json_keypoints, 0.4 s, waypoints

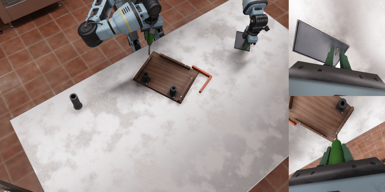R 364 -225 978, -4 0 -100, -33 -95 1, 33. L 611 335 775, 0 0 -100, 81 -59 0, 19. Base. Camera 1085 -767 1961, -39 28 -88, 57 82 1
{"right": {"points": [368.3, -225.8, 1097.9, 372.7, -200.3, 977.8, 355.4, -250.4, 978.2]}, "left": {"points": [610.9, 334.6, 895.0, 626.6, 323.1, 775.0, 595.4, 345.9, 775.0]}, "base": [0.0, 0.0, 0.000]}

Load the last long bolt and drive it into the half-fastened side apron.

{"right": {"points": [368.4, -225.5, 1099.0, 367.5, -215.5, 979.0, 360.9, -234.4, 979.1]}, "left": {"points": [610.9, 334.9, 915.5, 629.2, 321.2, 795.5, 592.4, 348.1, 795.4]}}
